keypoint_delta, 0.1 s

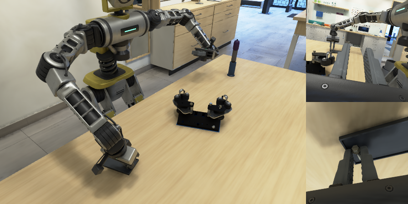R -88 616 607, 20 91 37, -88 0 47, 13. L 236 433 1247, -62 -26 -74, -77 4 63, 24. Base. Camera 638, 0 51 86, 100 0 0

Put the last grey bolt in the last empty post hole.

R501478503488500504512500492 L500500500500500500500500500
